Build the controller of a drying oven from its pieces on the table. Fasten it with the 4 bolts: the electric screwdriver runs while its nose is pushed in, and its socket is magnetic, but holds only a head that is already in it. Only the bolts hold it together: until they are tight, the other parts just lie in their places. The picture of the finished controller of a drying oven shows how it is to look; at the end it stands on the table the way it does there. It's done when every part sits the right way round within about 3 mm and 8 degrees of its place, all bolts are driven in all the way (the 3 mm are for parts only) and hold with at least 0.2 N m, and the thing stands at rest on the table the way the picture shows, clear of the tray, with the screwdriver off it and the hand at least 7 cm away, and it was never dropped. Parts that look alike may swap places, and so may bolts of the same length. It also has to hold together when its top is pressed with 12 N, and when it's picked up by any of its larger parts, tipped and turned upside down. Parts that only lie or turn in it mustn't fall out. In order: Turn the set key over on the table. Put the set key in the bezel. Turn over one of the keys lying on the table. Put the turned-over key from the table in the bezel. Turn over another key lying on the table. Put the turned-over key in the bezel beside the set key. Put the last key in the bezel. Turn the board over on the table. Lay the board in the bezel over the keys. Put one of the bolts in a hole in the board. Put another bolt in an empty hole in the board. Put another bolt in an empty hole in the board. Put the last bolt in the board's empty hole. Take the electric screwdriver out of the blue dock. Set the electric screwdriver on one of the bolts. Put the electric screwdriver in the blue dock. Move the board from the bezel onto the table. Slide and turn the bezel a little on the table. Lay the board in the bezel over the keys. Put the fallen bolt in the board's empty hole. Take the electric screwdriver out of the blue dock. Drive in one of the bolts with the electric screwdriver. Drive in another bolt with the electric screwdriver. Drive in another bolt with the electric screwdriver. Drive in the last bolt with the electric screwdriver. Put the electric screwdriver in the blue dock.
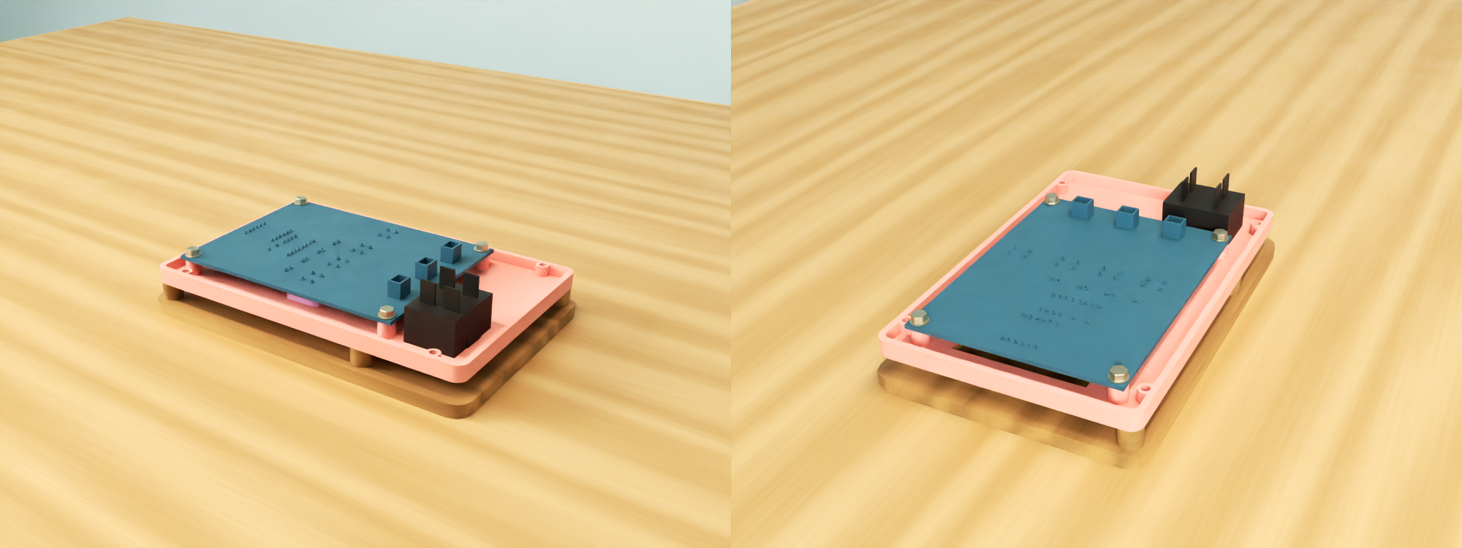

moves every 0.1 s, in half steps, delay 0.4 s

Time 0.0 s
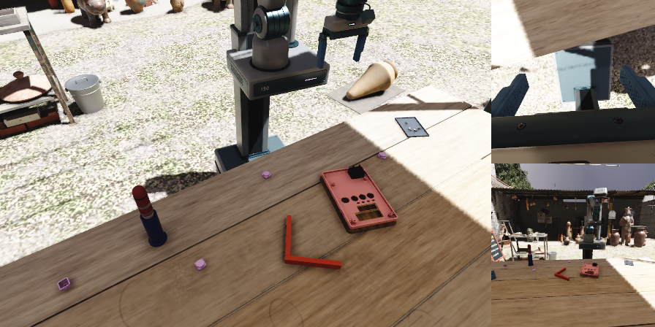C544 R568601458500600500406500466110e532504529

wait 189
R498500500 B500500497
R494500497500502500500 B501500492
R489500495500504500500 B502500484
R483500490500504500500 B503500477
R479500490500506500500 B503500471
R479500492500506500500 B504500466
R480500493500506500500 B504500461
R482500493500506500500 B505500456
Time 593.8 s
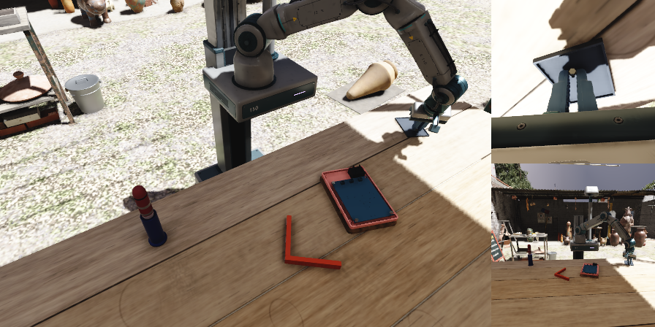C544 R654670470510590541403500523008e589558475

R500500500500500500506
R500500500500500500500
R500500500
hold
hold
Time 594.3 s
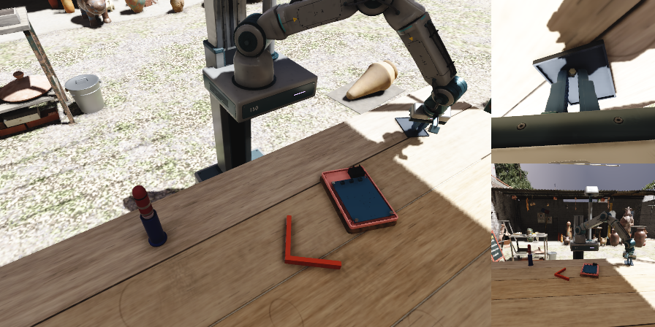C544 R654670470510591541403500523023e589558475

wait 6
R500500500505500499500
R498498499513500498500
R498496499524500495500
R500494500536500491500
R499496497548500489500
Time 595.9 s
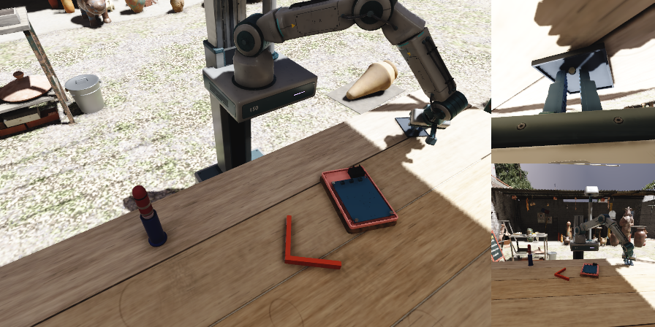C544 R654669470515576563403500523014e586566462

R500498500
R500500500503500499500
hold
hold
hold
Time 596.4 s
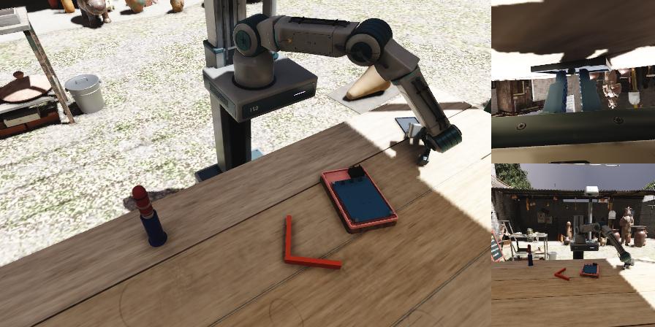C544 R653668469521548585403500524014e582583449

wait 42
R499502502
hold
R500500500500502500500
hold
hold
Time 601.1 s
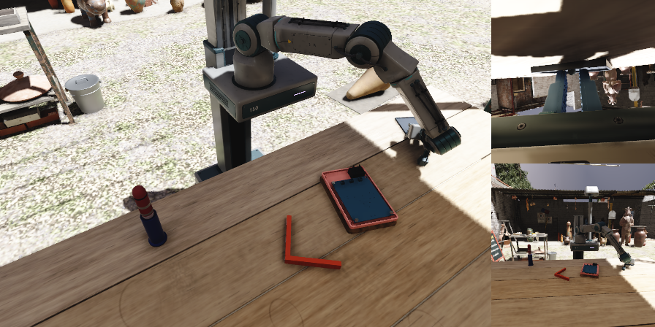C544 R653668469521547586403500523014e582583449

hold
R500500500500500500486
hold
hold
hold
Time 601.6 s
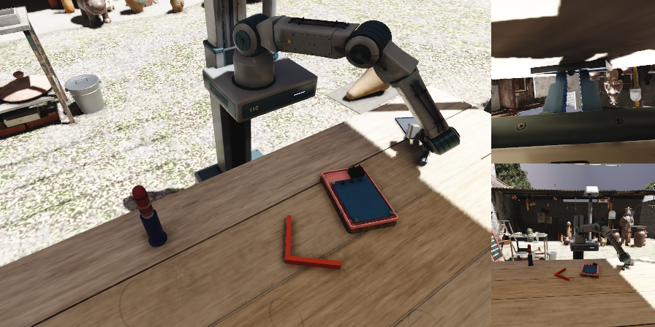C544 R653669469521547586403500524014e582583449

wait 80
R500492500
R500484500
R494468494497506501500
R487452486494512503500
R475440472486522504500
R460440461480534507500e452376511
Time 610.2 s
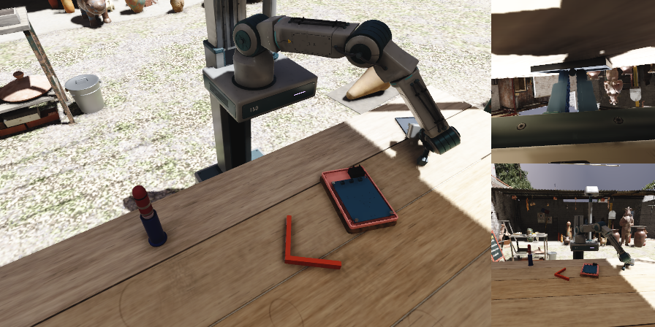C544 R653668469521547586403500524008e582582449

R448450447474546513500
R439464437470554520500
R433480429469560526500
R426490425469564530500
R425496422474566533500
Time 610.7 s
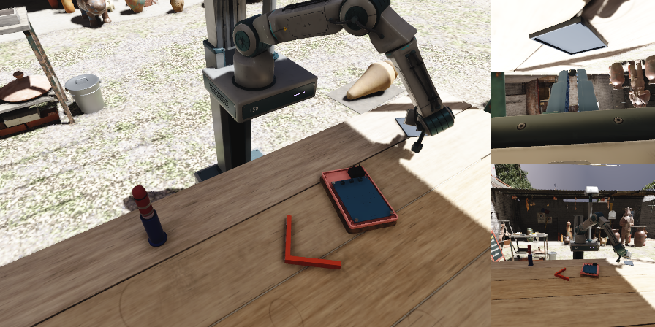C544 R647655463536558573410500544009e575561449

R425498422476568537500
R424500424481568540500
R423498425487568543500
R424500424493566544500
R428502421497566545500
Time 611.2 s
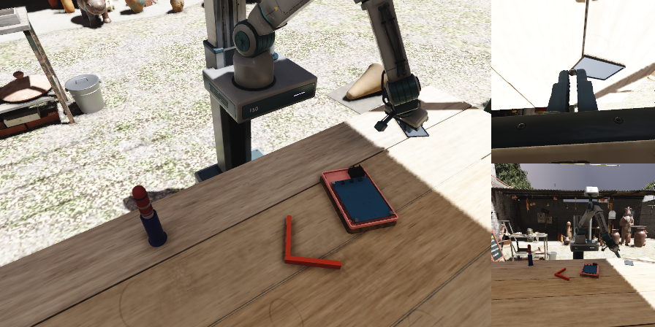C544 R628650443548583529450499587008e561534460

R428508421503568543500
R428512421507568543500
R430516425513562542500
R434520434514556536500
R448526449513544526500
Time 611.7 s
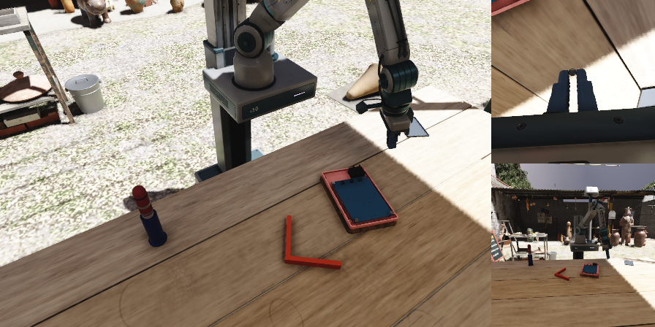C544 R606650420516599499517498598008e569531477

R464530466511530518500
R481530482507516508500
R492528493502506504500
R500518500500502500500
R503510499
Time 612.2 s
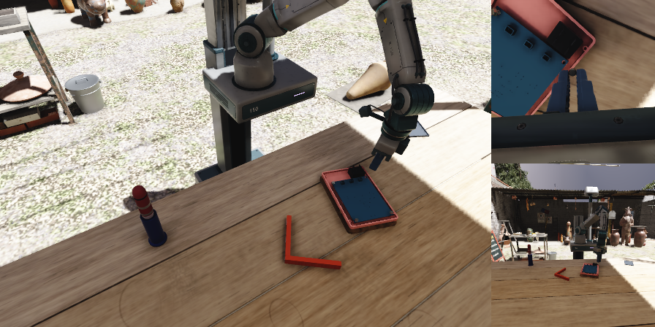C544 R591656405490599509560499580008e580548469

hold
hold
hold
hold
hold
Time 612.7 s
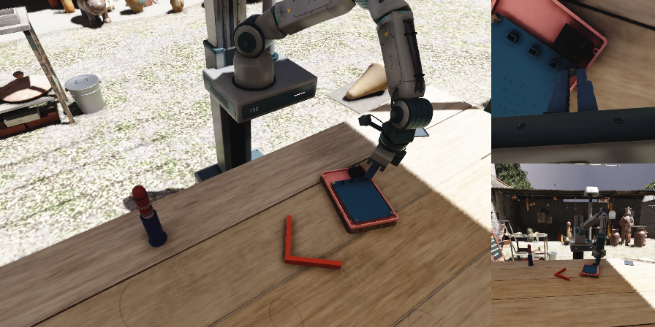C544 R591660404489599511563499578008e581551467

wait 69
R499502502
R499504502
R501508503499500502500
R502510501
R502508501497500501500
R500506500
R500504500
R501504498
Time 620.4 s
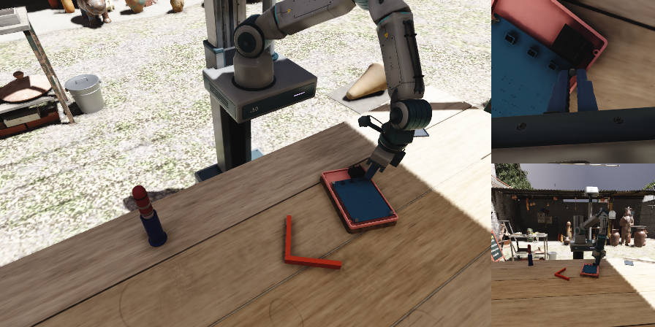C544 R591662404488599510563499578008e581552467

hold
R500502500
hold
hold
hold
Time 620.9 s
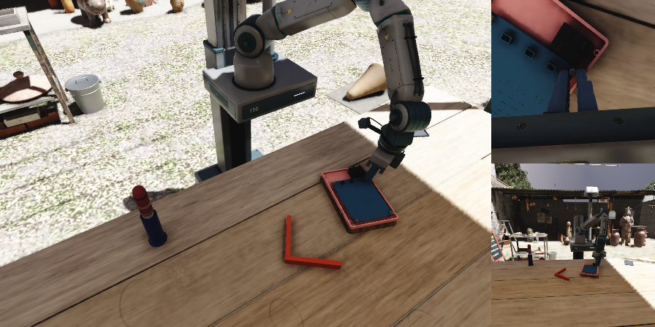C544 R591663404488599509563500578008e582553467

hold
hold
hold
hold
hold
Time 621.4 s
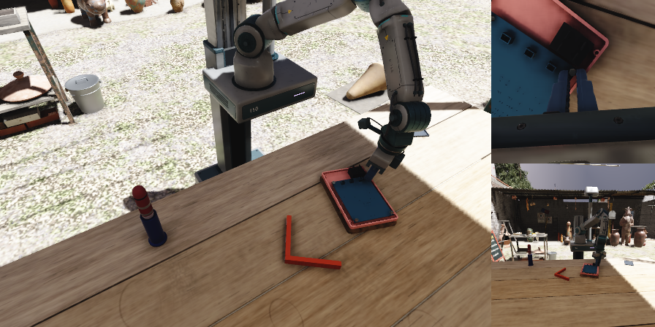C544 R591663404488599509563500578008e582553467

hold
hold
hold
hold
hold
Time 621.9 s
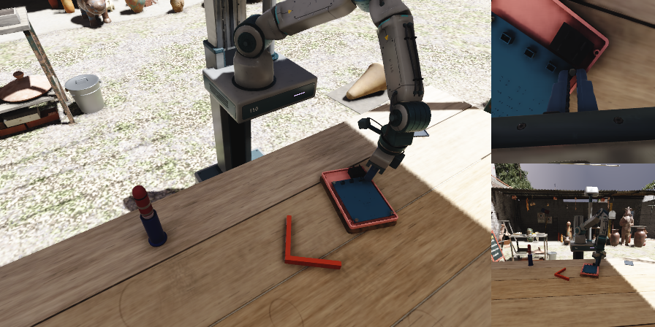C544 R591663404488599509563500578008e582553467

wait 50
R500498500500500500515
R500498500500500500505
hold
hold
hold
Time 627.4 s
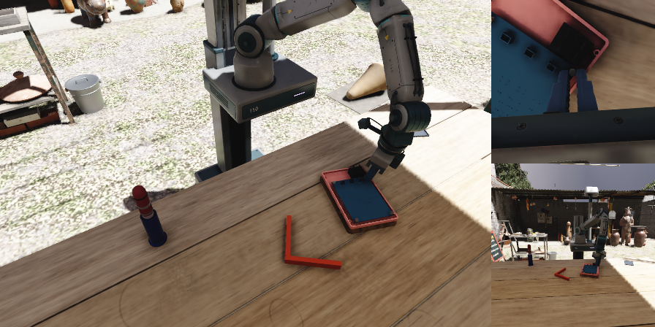C544 R591663404488599509563500578008e582553467

hold
hold
hold
hold
hold
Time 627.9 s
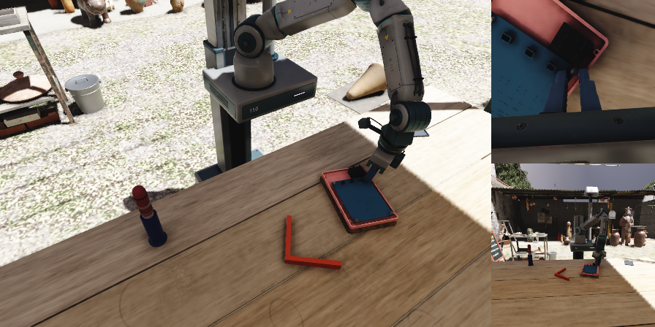C544 R591663404488599509563500578013e582553467

hold
hold
hold
hold
hold
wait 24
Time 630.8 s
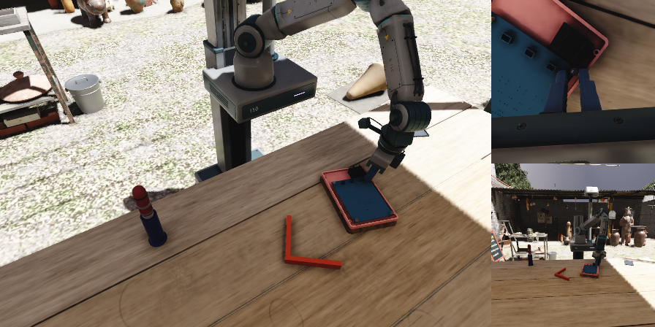C544 R591663404488599509563500578013e582553467

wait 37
R500500500500500500503
hold
R498500499500500500496
R499500497
R498500496
R498500496
hold
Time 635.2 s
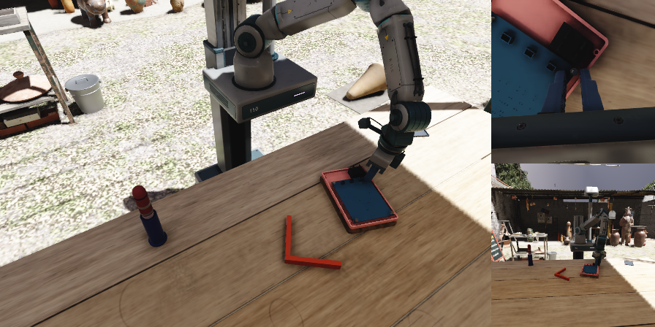C544 R591663404488599509563500578014e582553467

R499500497
hold
hold
hold
hold
